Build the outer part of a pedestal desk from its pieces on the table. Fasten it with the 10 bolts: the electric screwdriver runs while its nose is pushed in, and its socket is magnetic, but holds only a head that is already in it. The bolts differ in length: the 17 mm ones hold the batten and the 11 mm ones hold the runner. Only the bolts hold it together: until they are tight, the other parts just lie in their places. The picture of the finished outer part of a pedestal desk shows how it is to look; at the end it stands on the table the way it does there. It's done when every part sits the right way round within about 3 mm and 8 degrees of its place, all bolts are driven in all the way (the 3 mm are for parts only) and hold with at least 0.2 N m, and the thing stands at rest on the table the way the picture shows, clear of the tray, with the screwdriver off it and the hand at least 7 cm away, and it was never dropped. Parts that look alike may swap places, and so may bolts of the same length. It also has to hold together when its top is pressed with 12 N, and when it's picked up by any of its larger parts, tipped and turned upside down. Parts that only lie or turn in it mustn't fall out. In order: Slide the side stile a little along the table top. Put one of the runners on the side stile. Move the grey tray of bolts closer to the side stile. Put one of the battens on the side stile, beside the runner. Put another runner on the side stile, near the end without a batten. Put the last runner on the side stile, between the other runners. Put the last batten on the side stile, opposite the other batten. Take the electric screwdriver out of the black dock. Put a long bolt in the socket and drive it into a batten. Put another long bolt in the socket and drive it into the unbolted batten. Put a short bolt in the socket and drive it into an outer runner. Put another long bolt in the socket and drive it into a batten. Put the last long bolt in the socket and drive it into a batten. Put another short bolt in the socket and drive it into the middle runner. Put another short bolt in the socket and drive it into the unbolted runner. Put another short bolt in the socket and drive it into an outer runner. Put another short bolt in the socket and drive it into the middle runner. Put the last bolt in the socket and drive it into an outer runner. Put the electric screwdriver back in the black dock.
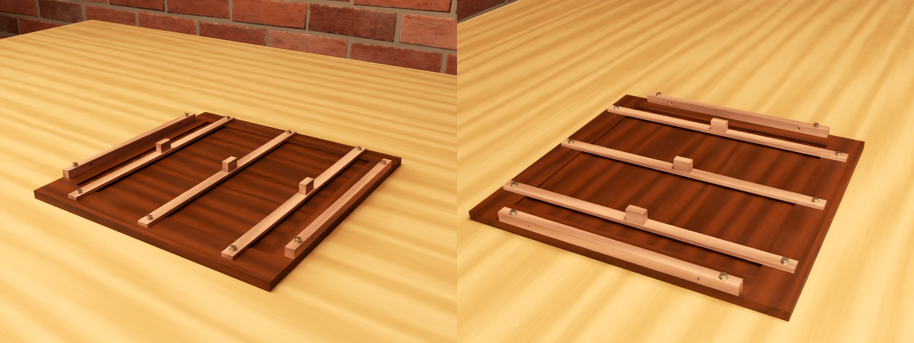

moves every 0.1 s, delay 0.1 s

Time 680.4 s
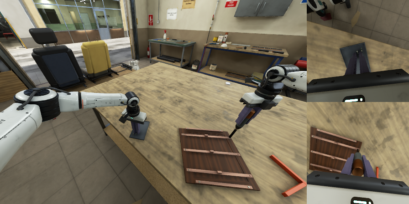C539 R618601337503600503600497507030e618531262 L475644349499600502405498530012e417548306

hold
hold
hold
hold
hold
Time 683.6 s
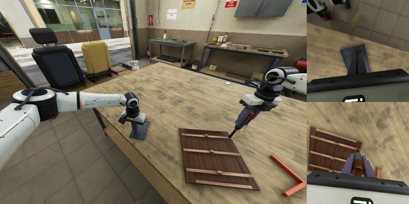C539 R618602337503600505600497507030e619532261 L475643348499600502405498530002e417548306

L517490499500490493500
L520493499499485488500
L519494499498480484500
L519495498497477482500
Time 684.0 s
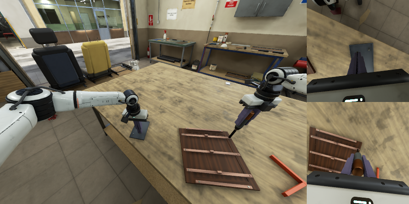C539 R618602337503600505600496507030e619532261 L482639347511599502401511512002e415547306

L521495498495477482500
L523495498493478482500
L524495497492479482500e487509491
L524496497491479481500
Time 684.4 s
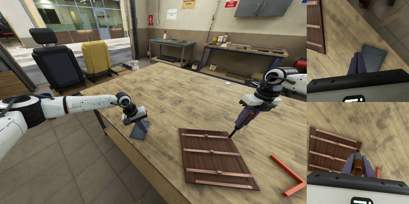C539 R618602337503600505600496507030e619532261 L491637346534594503408534480002e407551302

L525496497490479481500
R500507498 L525495497488480481500
L524494497487482482500
L523495497486483482500
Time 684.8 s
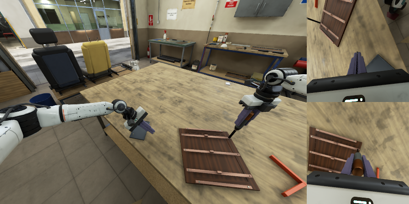C539 R618603337503600505600496507030e619532261 L502635344559581504433551447002e403558298

R501507498 L524494497484484481500
L524494498483485481500
L523494498482486481500
L523494497481487481500
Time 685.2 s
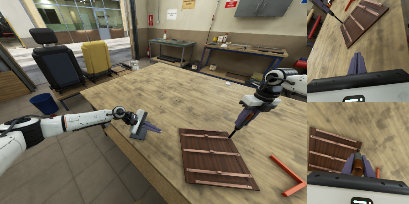C539 R618603337503600505600497507030e620532261 L514632342580559503468548418002e402567294

L523494497481488481500
L523493496480490481500
L522493497480492481500
L521494498479493482500
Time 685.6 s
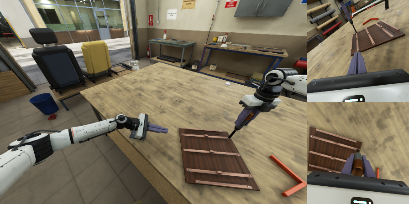C539 R618603337503600505600497507030e620532261 L525629339594535504494525403002e406580288

L520494498479495482500
L518494499484497486500
R500507498 L515496500493498493500
L512497500
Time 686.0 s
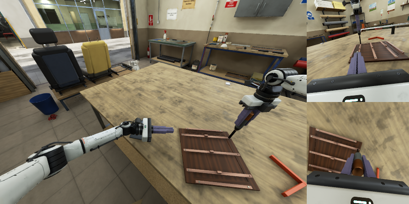C539 R618603337503600505600497507030e619533261 L534625338599513504504499400002e415591284

L509498500
L506498501500500501500
hold
hold
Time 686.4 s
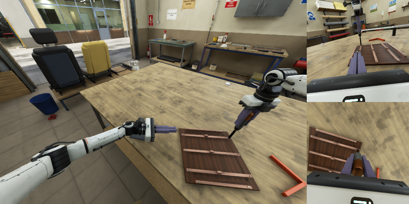C539 R618603337503600505600496507030e619533261 L537624338599513504504499400002e417591284

L500501500
L500501500
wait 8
R500504499499500500500
R500501499500500500500
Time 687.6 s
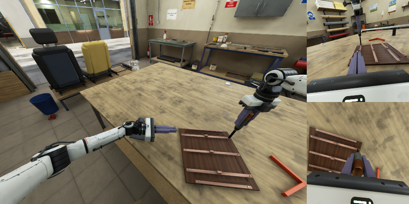C539 R618603337503600505600496507030e619533261 L537624338599513504504499400002e417591284

R500499500
R499498500500500499500
R495499501499500496500
R491500501500500492500
